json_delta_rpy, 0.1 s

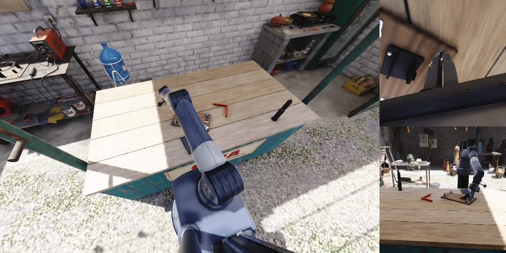R 734 22 814, 10 -27 -96, 94 35 0, 6. Base. Camera 11 132 1604, 54 -18 -82, -31 -95 0

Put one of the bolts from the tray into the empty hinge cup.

{"arm": {"position": {"x": -0.2, "y": -0.1, "z": -2.5}, "grip": 0.00}}
